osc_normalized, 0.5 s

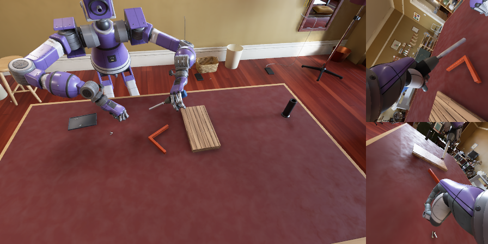R 514 -57 47, 0 -1 -100, 58 81 0, 0, tips 18 41 105, 19 54 107, 7 45 63, -10 43 56. L 663 234 168, 51 8 -85, -59 75 -29, 0, tips 19 -67 114, 22 -74 125, 5 -42 121, -13 -61 121. Base. Camera 1292 -41 789, -62 28 -73, 40 92 2

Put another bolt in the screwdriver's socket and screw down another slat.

[0.046, -0.027, 0.019, 0.001, 0.005, -0.570, 1.00, -0.006, -0.002, 0.008, 0.000, 0.000, 0.000, 0.000, 0.000, 0.000, 0.000, 0.000, 0.000, 0.000, 0.000, 0.000, 0.000, 0.000, 0.000, 1.00, 0.000, 0.000, 0.000, 0.000, 0.000, 0.000, 0.000, 0.000, 0.000, 0.000, 0.000, 0.000, 0.000, 0.000, 0.000]
